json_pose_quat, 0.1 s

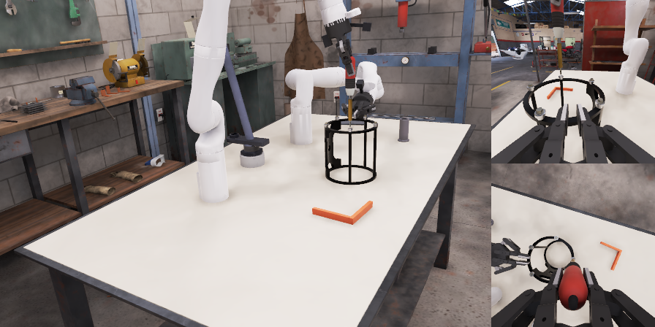R 431 -53 399, 27 8 -96, 29 -96 0, 31. L 378 125 203, 8 -99 -14, -100 -8 1, 14. Camera 917 -1345 588, -54 77 -34, 83 55 -8
{"right": {"position": [0.431, -0.053, 0.399], "rotation": [0.021, -0.979, -0.147, -0.143], "gripper": 0.031}, "left": {"position": [0.378, 0.125, 0.203], "rotation": [0.448, 0.555, -0.511, 0.480], "gripper": 0.014}}

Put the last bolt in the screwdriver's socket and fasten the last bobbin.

{"right": {"position": [0.431, -0.053, 0.397], "gripper": 0.001}, "left": {"position": [0.376, 0.124, 0.200], "rotation": [0.446, 0.556, -0.515, 0.476]}}
